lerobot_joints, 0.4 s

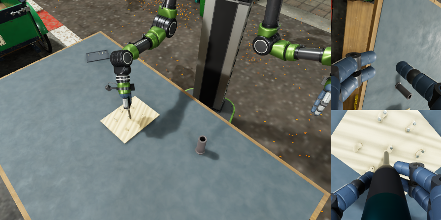R joints 7 15 84 25 -67 140, 621 -239 126, 1 1 -100, -86 -50 -1, 22, tips 0 -21 145, 12 18 146, -12 17 146. L joints 68 1 112 70 -86 114, 400 542 257, 54 -8 -84, 82 -15 55, 26, tips 0 22 146, 12 -21 147, -12 -21 147. Torso joints 699. Base. Camera 1194 251 992, -56 -28 -78, -44 90 0
{"right_j1.pos": 6.8, "right_j2.pos": 15.4, "right_j3.pos": 84.1, "right_j4.pos": 25.2, "right_j5.pos": -67.3, "right_j6.pos": 140.1, "right_grip.pos": 18, "right_thumb_x.pos": 0.0, "right_thumb_y.pos": -21.5, "right_thumb_z.pos": 144.6, "right_index_x.pos": 11.5, "right_index_y.pos": 18.3, "right_index_z.pos": 146.2, "right_middle_x.pos": -11.5, "right_middle_y.pos": 17.5, "right_middle_z.pos": 146.0, "left_j1.pos": 68.3, "left_j2.pos": 1.3, "left_j3.pos": 111.6, "left_j4.pos": 70.1, "left_j5.pos": -85.9, "left_j6.pos": 114.3, "left_grip.pos": 20, "left_thumb_x.pos": 0.0, "left_thumb_y.pos": 22.1, "left_thumb_z.pos": 145.6, "left_index_x.pos": 11.5, "left_index_y.pos": -20.9, "left_index_z.pos": 146.8, "left_middle_x.pos": -11.5, "left_middle_y.pos": -20.7, "left_middle_z.pos": 146.7, "t1.pos": 698.5, "forward.pos": 0.0, "left.pos": 0.0, "turn_left.pos": 0.0}

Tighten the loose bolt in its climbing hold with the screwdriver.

{"right_j1.pos": 6.6, "right_j2.pos": 15.2, "right_j3.pos": 83.5, "right_j4.pos": 25.1, "right_j5.pos": -66.6, "right_j6.pos": 139.9, "right_grip.pos": 6, "right_thumb_x.pos": 0.0, "right_thumb_y.pos": 0.3, "right_thumb_z.pos": 134.7, "right_index_x.pos": 11.5, "right_index_y.pos": 0.9, "right_index_z.pos": 138.9, "right_middle_x.pos": -11.5, "right_middle_y.pos": 0.7, "right_middle_z.pos": 140.0, "left_j1.pos": 68.2, "left_j2.pos": 1.4, "left_j3.pos": 111.7, "left_j4.pos": 70.0, "left_j5.pos": -85.9, "left_j6.pos": 114.4, "left_grip.pos": 21, "left_thumb_x.pos": 0.0, "left_thumb_y.pos": 22.2, "left_thumb_z.pos": 145.6, "left_index_x.pos": 11.5, "left_index_y.pos": -20.2, "left_index_z.pos": 146.8, "left_middle_x.pos": -11.5, "left_middle_y.pos": -20.7, "left_middle_z.pos": 146.6, "t1.pos": 698.2, "forward.pos": 0.0, "left.pos": -0.1, "turn_left.pos": 0.0}
